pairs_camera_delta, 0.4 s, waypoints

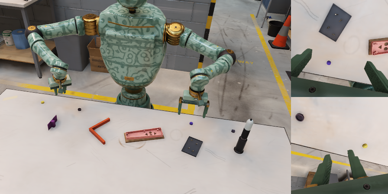R -479 -29 1408, -26 54 80, -87 24 -44, 34. L 227 80 1232, -5 79 61, -99 -13 10, 110. Base. Camera 1739, 5 -79 -61

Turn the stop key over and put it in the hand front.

R: position x=-141 y=+24 z=+74 rotation rx=+16.3 ry=-9.2 rz=+3.7 | L: position x=+0 y=+0 z=+0
